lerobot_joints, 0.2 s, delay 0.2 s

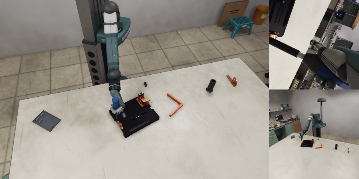R joints 68 50 92 -33 -76, 308 -705 167, -28 -88 -39, 95 -30 0, 0, tips 66 95 79, 21 32 80, 5 27 67. Torso joints 606. Base. Camera 589 -1201 1047, -18 62 -76, 96 29 0
{"j1.pos": 68.4, "j2.pos": 49.8, "j3.pos": 92.0, "j4.pos": -33.3, "j5.pos": -75.5, "grip.pos": 0, "thumb_x.pos": 66.4, "thumb_y.pos": 95.5, "thumb_z.pos": 78.6, "index_x.pos": 20.8, "index_y.pos": 32.1, "index_z.pos": 80.1, "middle_x.pos": 5.1, "middle_y.pos": 27.4, "middle_z.pos": 66.6, "t1.pos": 605.9, "forward.pos": 0.0, "left.pos": 0.0, "turn_left.pos": 0.0}

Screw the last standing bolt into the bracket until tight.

{"j1.pos": 68.3, "j2.pos": 50.0, "j3.pos": 92.0, "j4.pos": -33.2, "j5.pos": -75.3, "grip.pos": 0, "thumb_x.pos": 64.5, "thumb_y.pos": 95.2, "thumb_z.pos": 79.9, "index_x.pos": 21.6, "index_y.pos": 32.1, "index_z.pos": 69.4, "middle_x.pos": 5.4, "middle_y.pos": 32.5, "middle_z.pos": 57.8, "t1.pos": 606.1, "forward.pos": 0.2, "left.pos": 0.0, "turn_left.pos": 0.0}
